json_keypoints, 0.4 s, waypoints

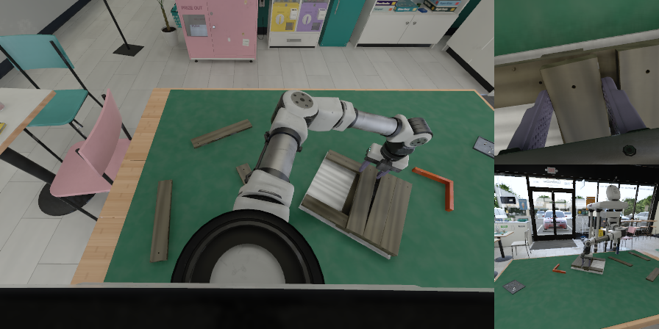R 605 -462 49, 1 -1 -100, -48 -88 0, 51. Base. Camera 239 1 674, 53 0 -85, 1 -100 0
{"arm": {"points": [603.7, -461.3, 168.9, 622.1, -431.2, 48.8, 588.0, -493.4, 48.9]}, "base": [0.0, 0.0, 0.000]}

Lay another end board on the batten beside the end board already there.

{"arm": {"points": [602.8, -460.9, 166.1, 619.5, -435.9, 46.0, 590.1, -489.2, 46.3]}, "base": [0.0, -0.2, 0.000]}
